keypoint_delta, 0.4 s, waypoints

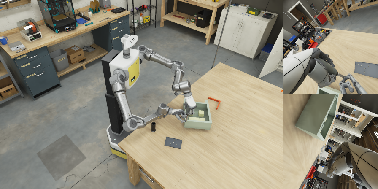R 367 1357 1123, 56 26 -78, 82 -4 57, 0, tips 19 45 122, 20 56 123, 7 48 68, -11 46 61. L 368 1233 1122, 0 100 9, -49 -7 87, 22, tips 15 -31 133, 27 -68 134, 7 -69 134, -11 -46 61. Base. Camera 1554, -1 68 74, 100 1 0

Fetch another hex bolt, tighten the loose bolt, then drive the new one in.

R501499498t502504498i500496498m500500500r500500500 L500499500507501487492499513t496466486i497514495m499516492r500501500 B500500500
